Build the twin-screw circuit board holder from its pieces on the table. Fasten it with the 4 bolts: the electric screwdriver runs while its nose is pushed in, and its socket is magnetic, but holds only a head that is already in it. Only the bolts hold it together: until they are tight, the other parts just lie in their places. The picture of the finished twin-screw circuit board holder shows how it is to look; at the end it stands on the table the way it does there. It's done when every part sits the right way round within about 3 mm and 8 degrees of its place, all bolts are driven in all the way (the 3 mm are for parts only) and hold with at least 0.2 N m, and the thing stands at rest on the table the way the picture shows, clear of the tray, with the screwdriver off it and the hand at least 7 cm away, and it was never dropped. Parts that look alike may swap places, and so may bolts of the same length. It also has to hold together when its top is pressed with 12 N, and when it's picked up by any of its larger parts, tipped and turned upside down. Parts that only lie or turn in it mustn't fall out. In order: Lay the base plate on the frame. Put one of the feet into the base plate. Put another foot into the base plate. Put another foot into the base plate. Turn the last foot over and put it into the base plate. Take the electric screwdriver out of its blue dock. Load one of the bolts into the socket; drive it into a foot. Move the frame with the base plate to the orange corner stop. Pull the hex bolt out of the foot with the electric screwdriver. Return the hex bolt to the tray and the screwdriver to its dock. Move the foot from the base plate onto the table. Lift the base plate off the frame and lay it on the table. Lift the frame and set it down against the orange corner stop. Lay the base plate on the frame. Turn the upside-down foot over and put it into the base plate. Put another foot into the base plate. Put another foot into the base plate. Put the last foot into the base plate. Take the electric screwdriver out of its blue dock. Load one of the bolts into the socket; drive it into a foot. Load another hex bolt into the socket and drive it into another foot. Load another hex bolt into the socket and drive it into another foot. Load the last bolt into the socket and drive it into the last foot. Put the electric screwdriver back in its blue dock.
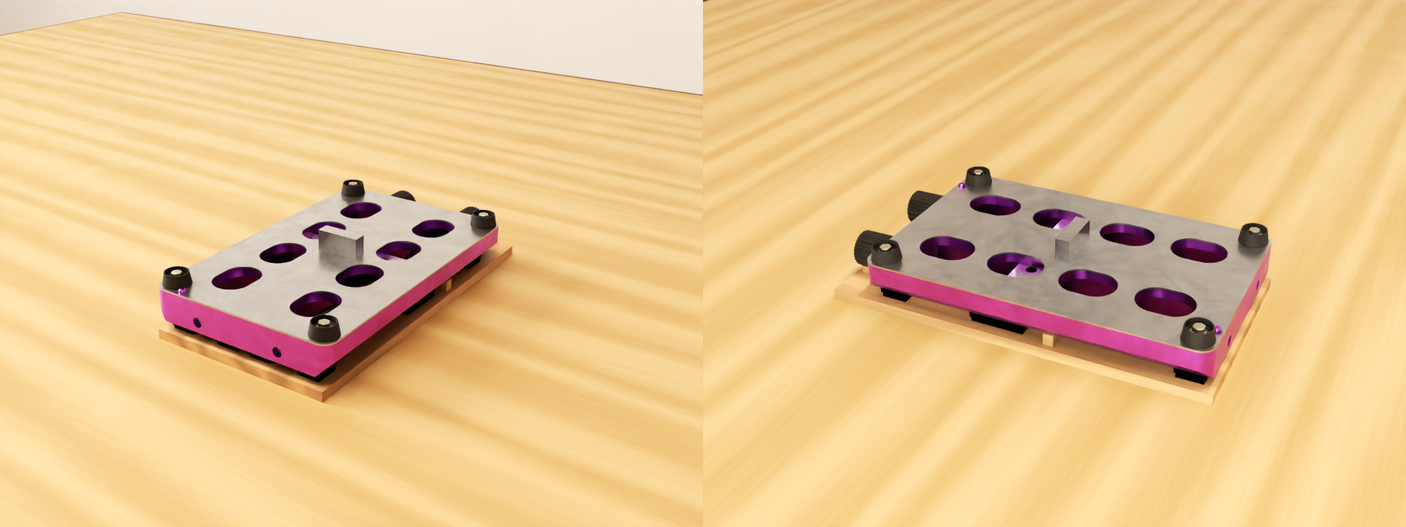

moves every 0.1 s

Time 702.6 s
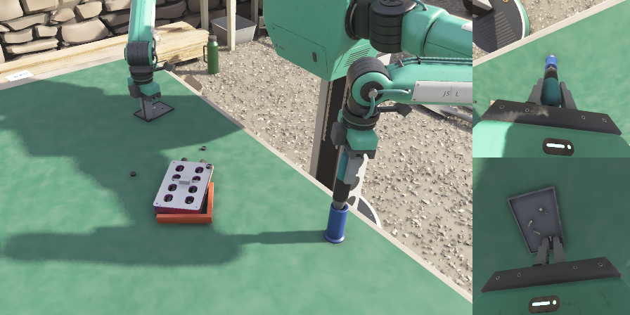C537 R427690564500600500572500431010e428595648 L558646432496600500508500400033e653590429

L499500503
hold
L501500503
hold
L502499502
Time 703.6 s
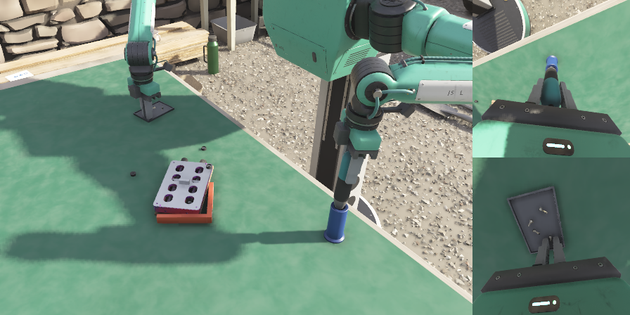C537 R427690564500600500572500431010e428595648 L559646432495600500507501400033e655589431

L500499499
L498498502
L499499503
L500500502
L501500501
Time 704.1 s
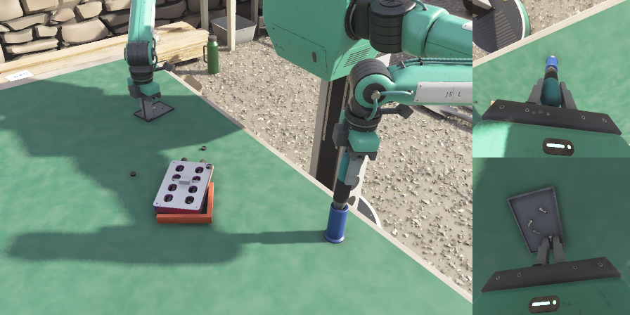C537 R427690564500600500572500431010e428595648 L558647432495600500507501400033e654589430

L501500501
L500500501
L500500501
L500501501
hold
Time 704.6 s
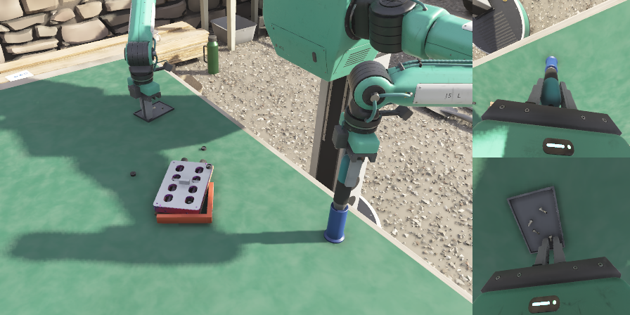C537 R427690564500600500572500431010e428595648 L558648432495600500507501400033e654589430

L500500501
L500500501500500500500
L500501501
L501501501499500500500
hold
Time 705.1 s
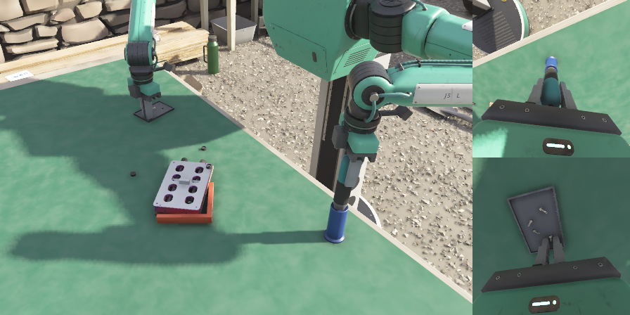C537 R427690564500600500572500431010e428595648 L558648432496600499507500400033e654589430

L501501500500500499500
L501501500500500499500
L501500501
L501498501500500500500
hold
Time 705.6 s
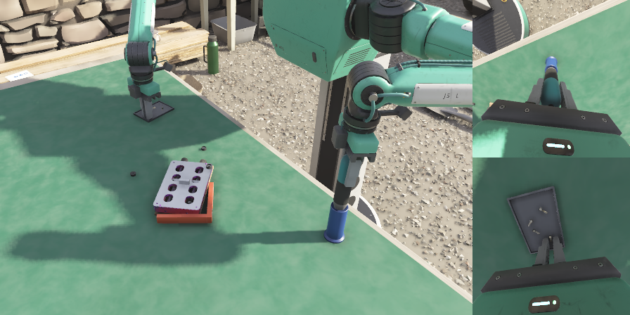C537 R427690564500600500572500431010e428595648 L558648432496600500507500400033e653590430

hold
hold
hold
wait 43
L500499501500500500529
hold
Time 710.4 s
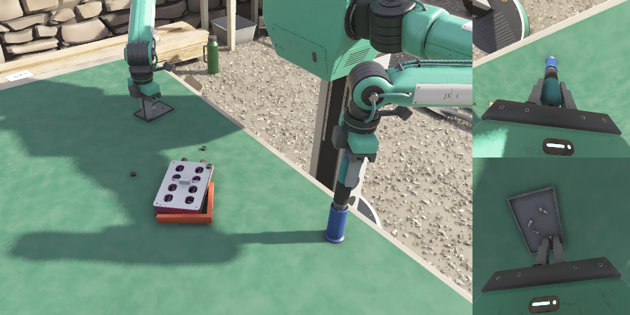C537 R427690564500600500572500431010e428595648 L558648432496600500507500400038e654590430

hold
hold
L501500500
hold
L501497501
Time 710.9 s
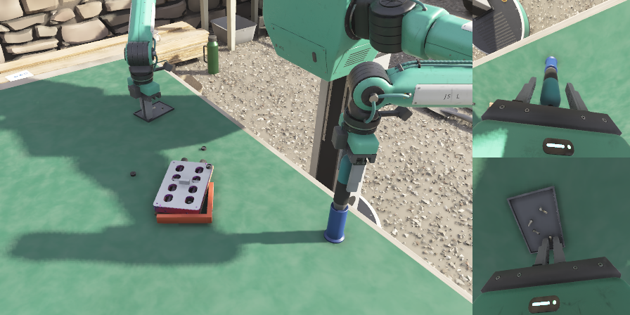C537 R427690564500600500572500431010e428595648 L558648432496600500507500400062e654590430

L501490501
L501481501
L501470501
L500463502
L500463501
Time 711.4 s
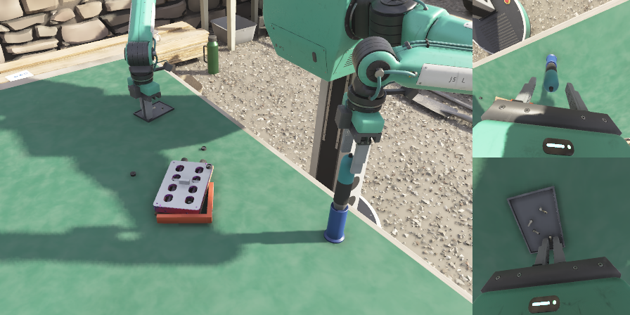C537 R427690564500600500572500431010e428595648 L558635432496600500507500400062e654589430

L500468501
L501476501
L500484501
L500492500
hold
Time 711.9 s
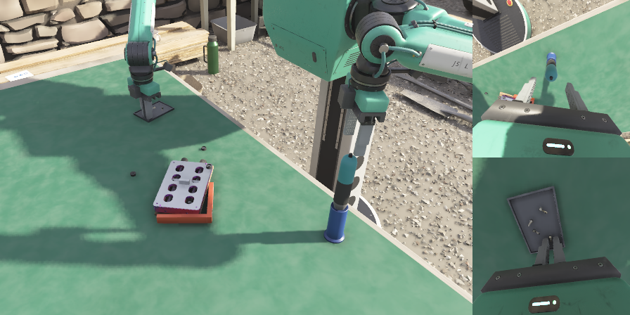C537 R427690564500600500572500431010e428595648 L558625432496600500507500400062e652589428

L501499501
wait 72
L497501502501498500482
L489506504502495499500
L478512507505490499500
L466517512507485498500
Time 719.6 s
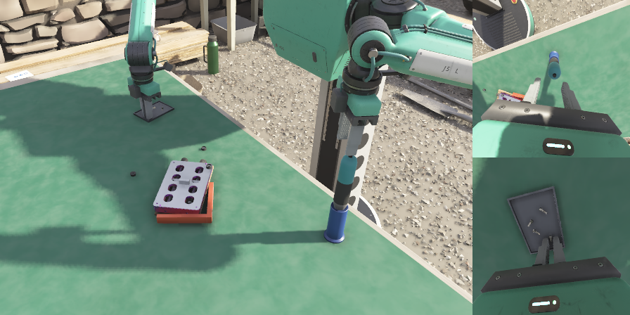C537 R427690564500600500572500431010e428595648 L554628433497600503515504401044e646591425

L459521516509481497500
L456523517509480496500
L456523516509480496500e451513481
L455522515509480495500
L454522514509480495500
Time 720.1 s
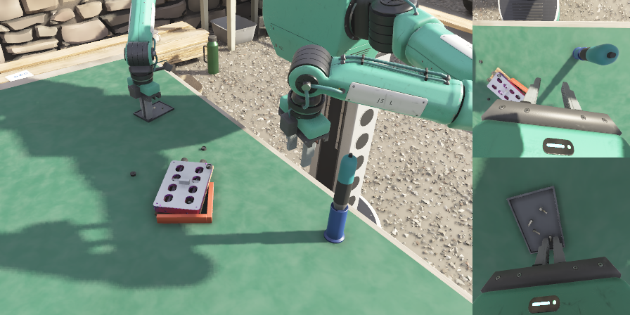C537 R427690564500600500572500431010e428595648 L530640441501598519549516415044e621598414

L453524516509480494500
L454524516509480494500
L456522515509480493500
L457521513508481492500
L456522511508481492500e453514502
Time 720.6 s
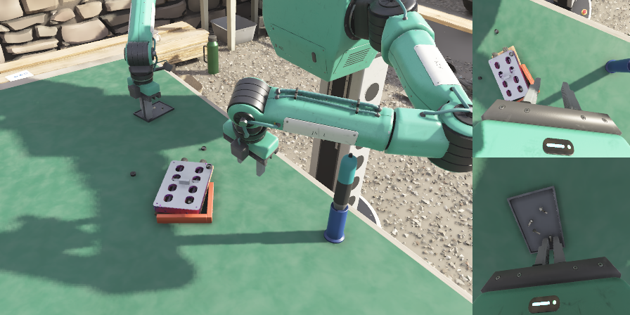C537 R427690564500600500572500431010e428595648 L506653448505593536579519441044e595608411

L455522512508481491500
L455521513508482491500
L456521515507482490500
L457522514507482489500
L461523511507484490500
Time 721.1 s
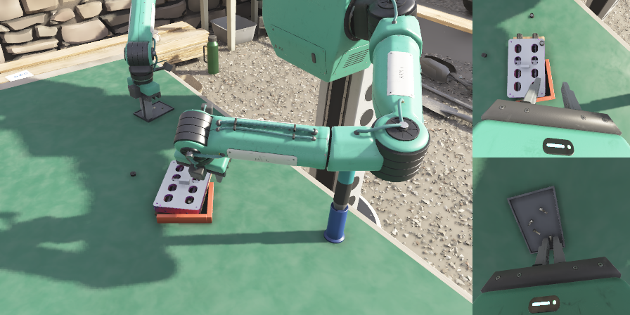C537 R427690564500600500572500431010e429595649 L482665455507586551596508473044e571616415

L467524509506487491500
L478523506504491494500
L491520503
L500514500500498500500
hold
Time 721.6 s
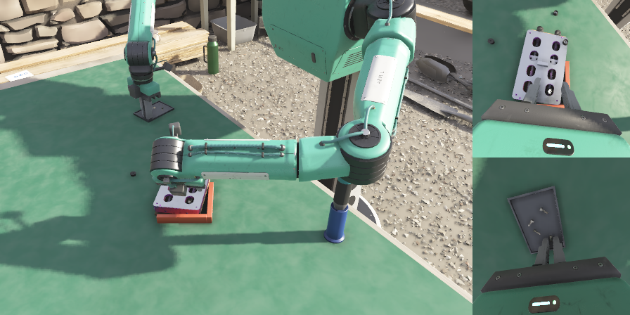C537 R427690564500600499572500431010e429595649 L471675458508581558599500487044e560622420

hold
hold
hold
hold
hold
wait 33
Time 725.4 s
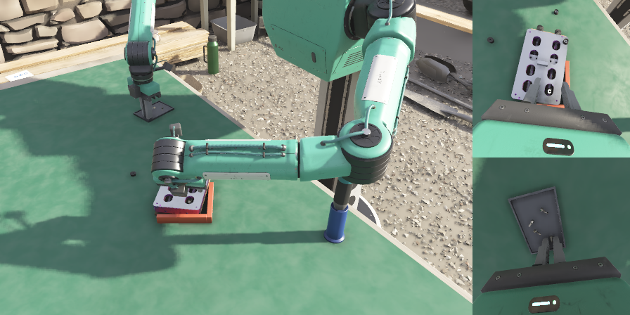C537 R427690565500600500572500431010e428595648 L472676457507582557599500488044e560622420

L501503500e497497502
hold
R501500499e498494495 Le497493503
Re498492494 L502500501
Re498490492 Le497489504
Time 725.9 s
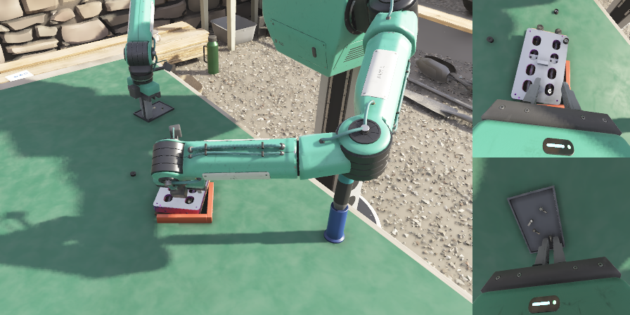C537 R427690564500600500572500431010e428593647 L472676457508581558599500487044e560620421

Re498491492 Le496490505
Re498490491 Le496489505
Re498490491 Le496490505
Re498491492 L501499500
hold
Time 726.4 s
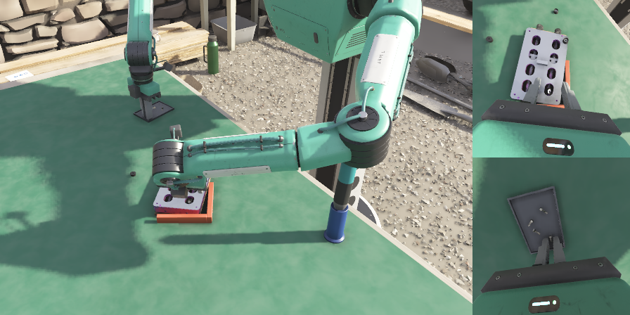C537 R427690564500600500572500431010e427587644 L472676457508581558599499487044e559614423

Re499494494 Le496494504
R501499500 L501499500
L500498500
hold
hold
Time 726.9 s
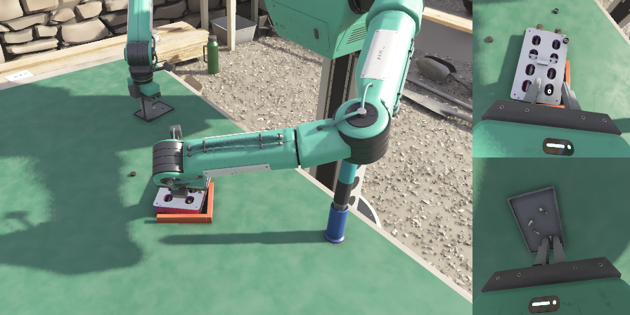C537 R427690564500600500572500431010e427585643 L472677457508581558599499488044e559612424

hold
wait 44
R501495500 L501495500
R501488500 L501486500
R502477500 L501475500
R503467499500501500500 L501465501
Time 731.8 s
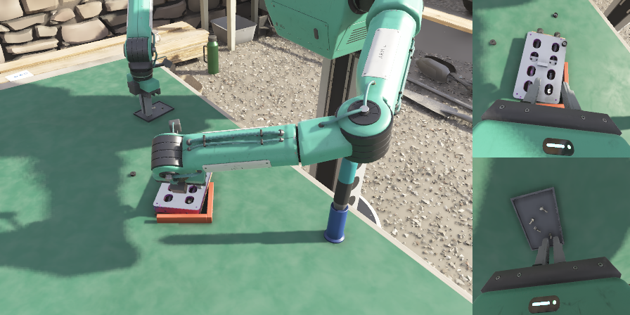C537 R427686564500600500572500431010e427583645 L472671457508581558599500488044e560610422

R509466491498506499534 L502458500
R519477479496515497500e497494492 L503456498499501501500e501479494
R527488467495522494500 L506457495498503502500
R530494459494526493500 L510460492496506504500
R531496456494528492500 L515466488493509506500
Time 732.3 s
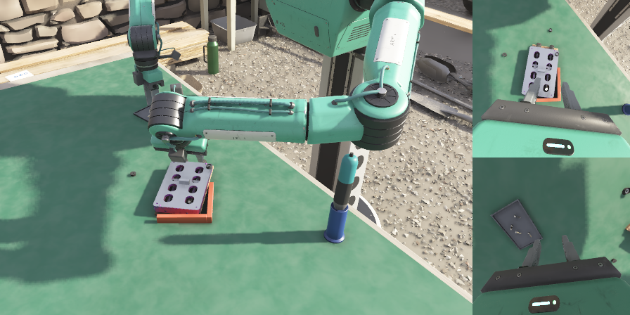C537 R437675551506600492549490413044e426582640 L474650455507584554599502483044e563600418

R533495456494528491500e493510472 L519470483491512508500
R533495458494527491500 L523473479489515509500e520480489
R531495458495527490500 L524476477488517510500
R529494458496527489500 L523478477487518509500
R529493458496527488500 L522481478487518508500
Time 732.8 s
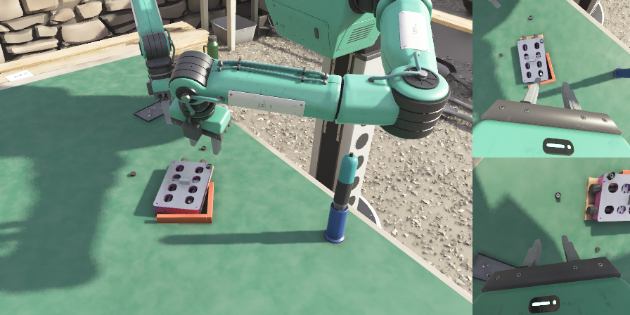C537 R453673529515596478498478402044e423588626 L485636445505594534589512456044e575590413

R530494458496527487500 L521480479487519507500
R530496458497526487500e501515469 L522481480487519506500
R530496456497526486500 L523481480486519505500
R530495455498525485500 L523482479486518504500
R530496457499525484500 L520485482488516502500
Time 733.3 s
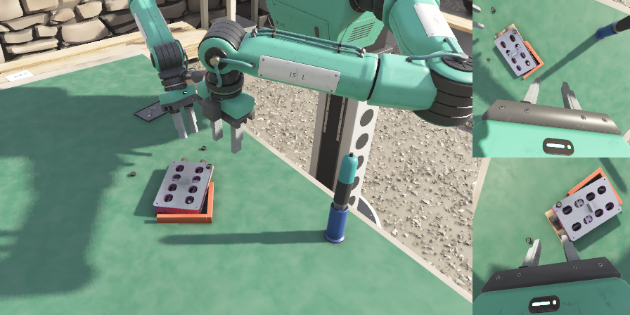C537 R469671505525590464448481417044e424597609 L496627433501600509567506426044e587582410

R530496458499525484500 L515489487492512501500
R528499463499523485500e508520472 L509493493495507501500
R523504469500519486500
R515509478500514489500
R508512490
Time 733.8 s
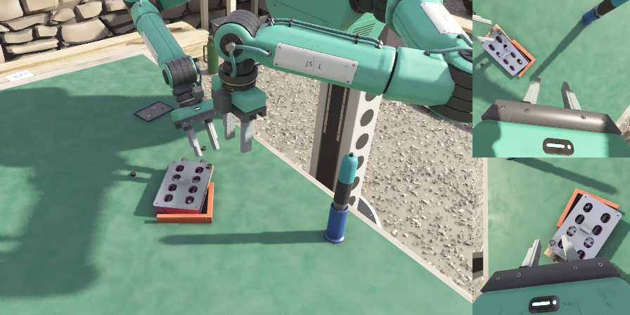C537 R482672486532583454419499442044e429608596 L501624429500600501558501418044e591581410

R503511499499502499500
hold
hold
R499499502
hold
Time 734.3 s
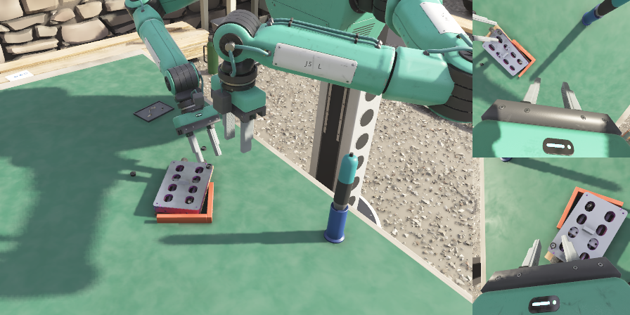C537 R483675486532582453418500443044e430610596 L501624429500600501558501418044e591581410

hold
hold
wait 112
R501499501500500500482
R501501501
R501504501
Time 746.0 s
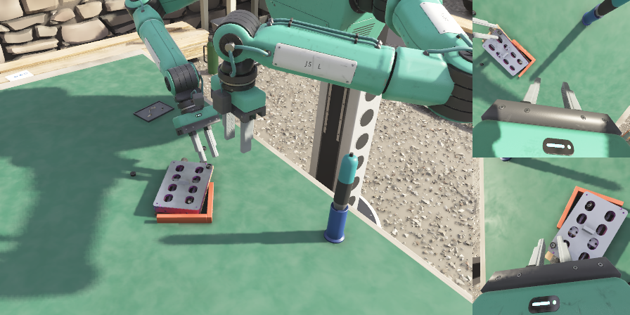C537 R483676486532582453418500443026e430610596 L501624429500600501558501418044e591581410

R501505501
R501505501
R501505501
R501505501
R501505500
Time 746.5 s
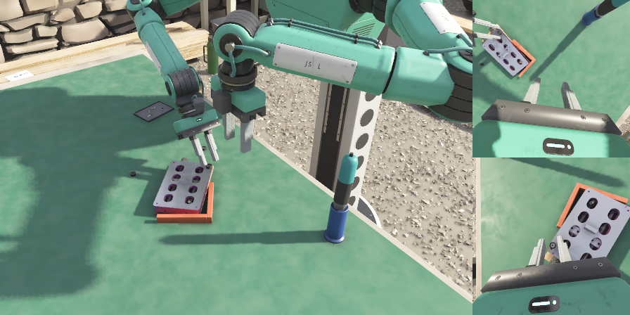C537 R483679486532582453418500443026e430612596 L501624429500600501558501418044e591581410

R501506500
R501506500
R501505501
R501504501
R501505501
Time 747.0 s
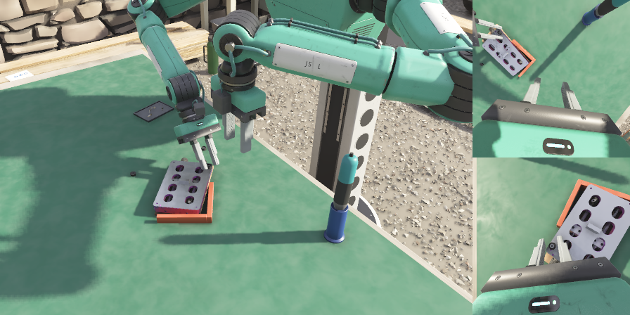C537 R483682485532582453418500443026e431614595 L501624429500600501558501418044e591581410

hold
R500499501
hold
hold
R501499502
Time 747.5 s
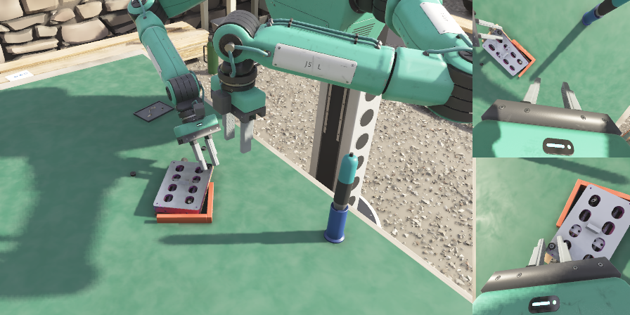C537 R483682485532582453418500443026e431614595 L501624429500600501558501418044e591581410

hold
hold
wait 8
R500499501500500500494
hold
R501498502500500500494
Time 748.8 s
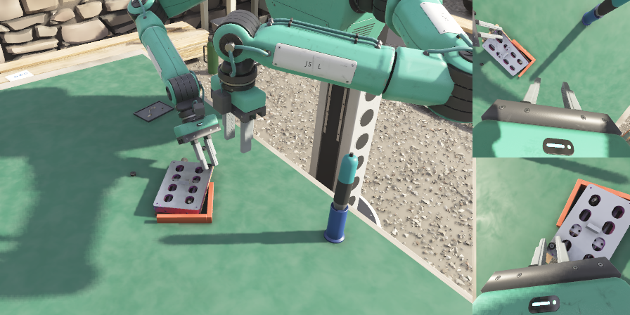C537 R483682485532582453418500443020e431614595 L501624429500600501558501418044e591581410

hold
R500499501499500500495
hold
R500499501500500500495
hold
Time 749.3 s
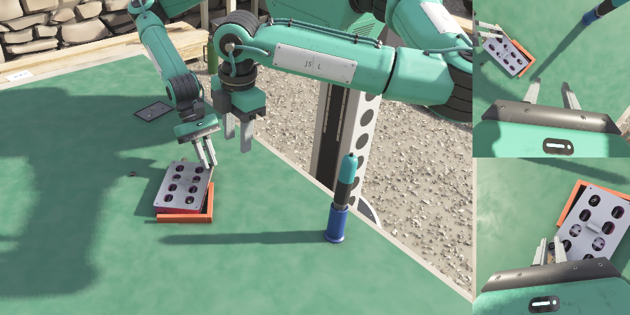C537 R483682486532582453418500443015e431614596 L501624429500600501558501418044e591581410

hold
R501499501500500500504
hold
R501493502
R501485502
R507483508500505500500
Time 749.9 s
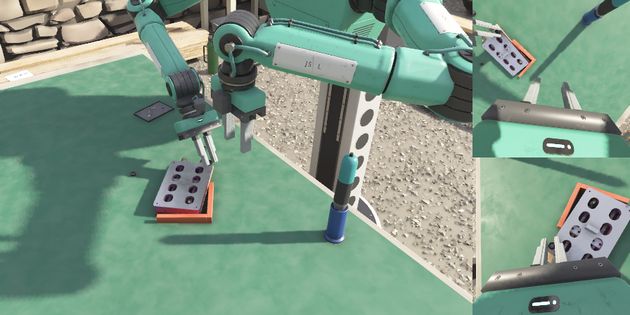C537 R483678486532582453417500444015e431613596 L501624429500600501558501418044e591581410

R516486516501511500500
R525496525501516500500
R531506529500518500500
R529514527499517500500
R523516521499514500500
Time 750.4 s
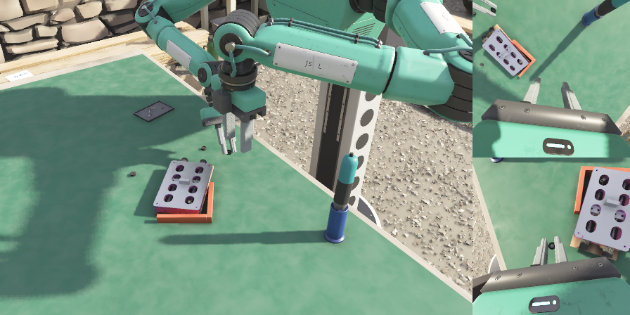C537 R497680498518582446405500470015e434623604 L501624429500600501558501418044e591581410

R514516512499509500500
R506515506
R501510502
hold
R500500501
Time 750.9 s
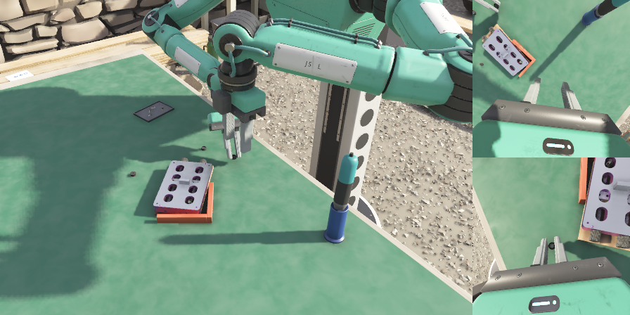C537 R499685500515582444403500475015e439630607 L501624429500600501558501418044e591581410

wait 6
R500500501
R500502501500501500500
R500504501
R500505501
R500505500e499499498
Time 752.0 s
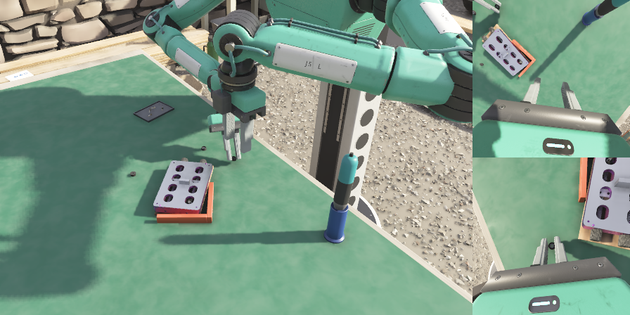C537 R499687500514582444403500475015e439631608 L501624429500600501558501418044e591581410

R500504500
R500504500
R501504501
R500504502
R500503502
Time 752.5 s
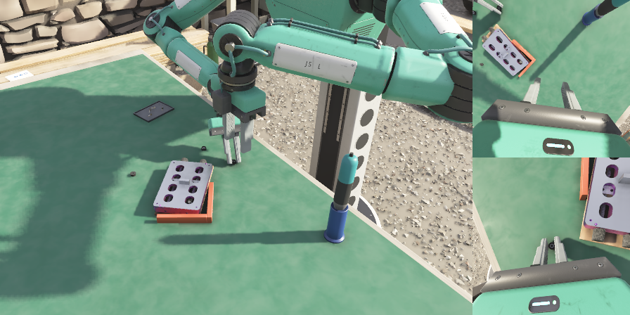C537 R499689500514582444403500475015e440631607 L501624429500600501558501418044e591581410

R500502501
R500499501
hold
hold
R501499501
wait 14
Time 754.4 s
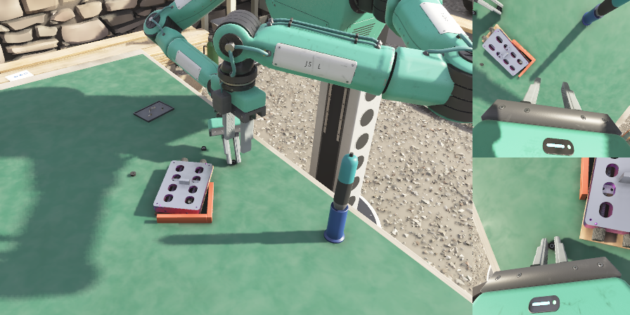C537 R499689500514582444403500475015e440632607 L501624429500600501558501418044e591581410

R500499501500500500514
R500499501500500500509
hold
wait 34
R501498501
R501490501
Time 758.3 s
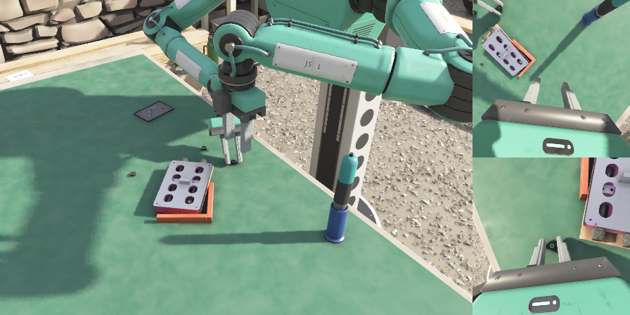C537 R499689500514582445403500475024e440631607 L501624429500600501558501418044e591581410

R500480500
R497470499500499501500
R495466497501496503506
R487472490505489509500e483466474
R481482483508481514500
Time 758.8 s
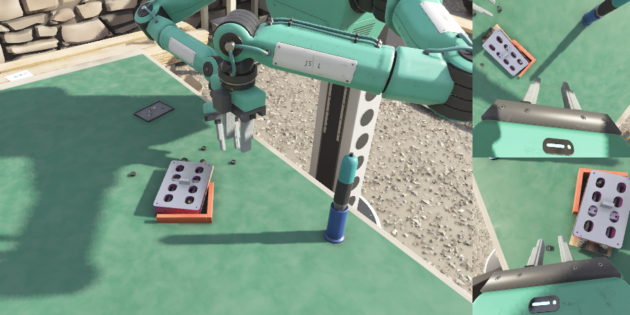C537 R495675497513585450407493465030e434622602 L501623429500600501558500418044e591581410

R476489478510477515500
R474493478511476515500
R474493477511475514500
R473493477511474513500
R474494478511474511500
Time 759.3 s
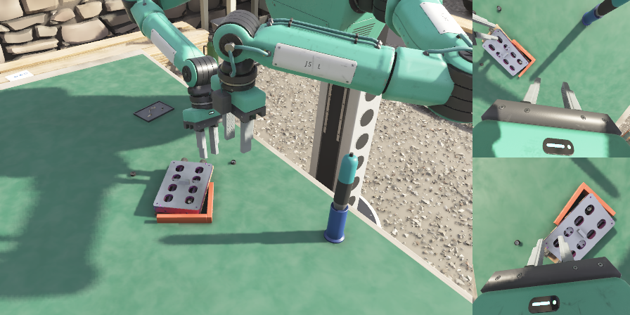C537 R481672484507596472436483425030e431601580 L501624429500600501558500418044e591581410

R474495479512474510500
R475495478512473509500
R476496478512473508500
R477502480511476506500
R480507483510480504500
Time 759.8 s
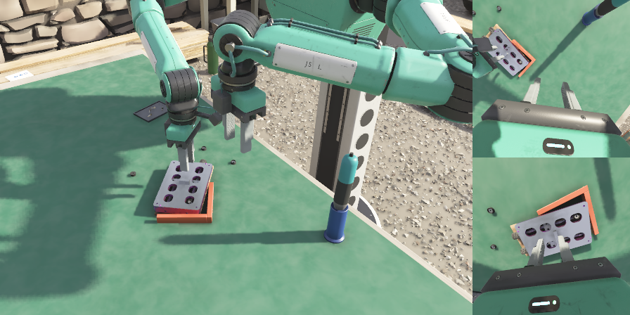C537 R468672472501600496478496403030e437592561 L501624429500600501558501418044e591581410

R489511490506487502500
R498511497
R501507501
hold
hold
hold
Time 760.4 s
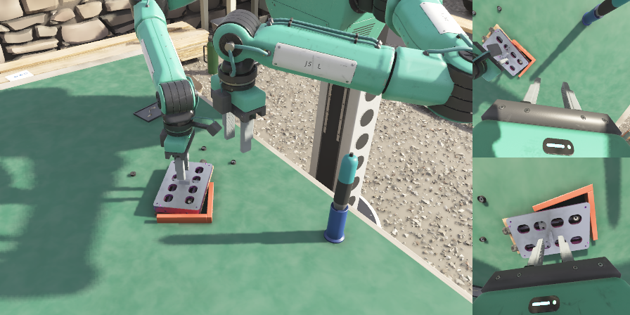C537 R466675470500600499486500401030e441594557 L501624429500600501558501418044e591581410

hold
hold
R500499502
hold
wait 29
R500499501500500500496
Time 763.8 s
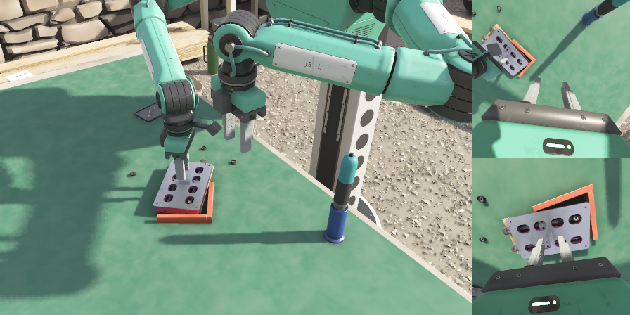C537 R466675470500600499486499401029e441594557 L501624429500600501558501418044e591581410

R501504502
R501512502500499501500
R501516502
R501514501
R500509501500500500500
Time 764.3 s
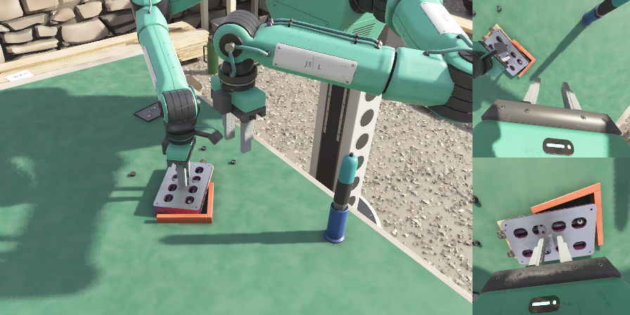C537 R467682470500600500487500401026e442597556 L501624429500600501558501418044e591581410

hold
R501500502
hold
hold
R500499501500500500474
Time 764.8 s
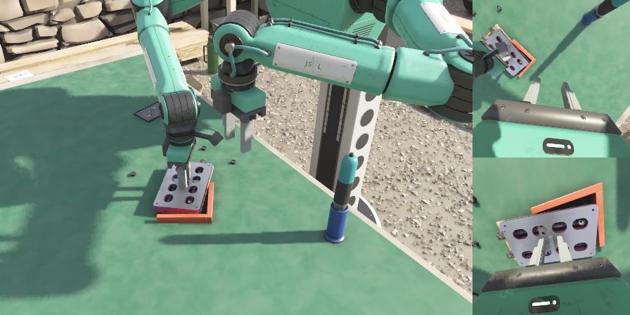C537 R467683471500600500487500401022e442598556 L501624429500600501558501418044e591581410

hold
hold
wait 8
R500497502
R500495502
R500494502
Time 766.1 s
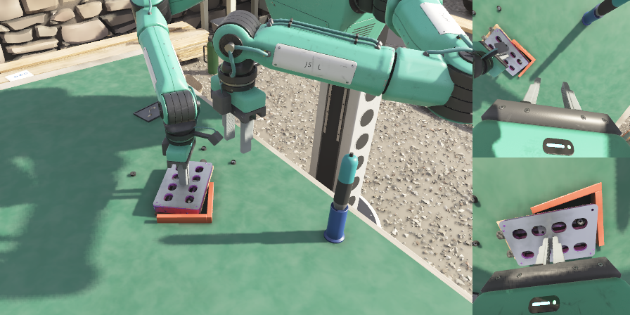C537 R467682471500600500487500401008e442597556 L501624429500600501558501418044e591581410

R500494502
R500494501
R500494500
hold
hold
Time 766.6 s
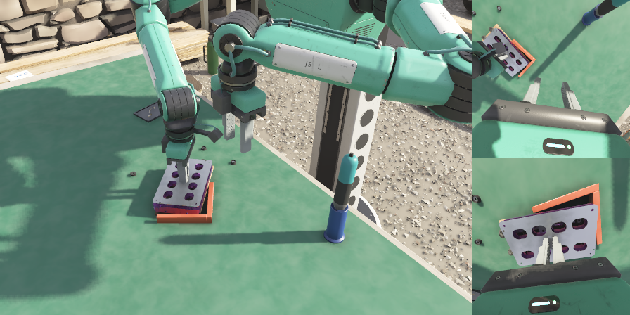C537 R467680471500600500487500401008e442596556 L501624429500600501558501418044e591581410

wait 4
R501496501
R500488502
R496481505
R485478512
R475481521
